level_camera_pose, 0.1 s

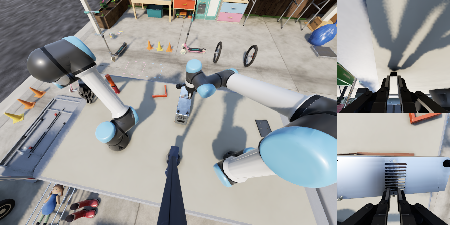R 155 650 500, 11 99 11, 20 -13 97, 14. L -701 811 571, 0 76 -65, 100 -1 0, 15. Camera 846, 0 87 49, 100 0 0
R539663375511599511520487597014 L325703393500576435600499500015

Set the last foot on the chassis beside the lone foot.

L325702392500586449600499500000
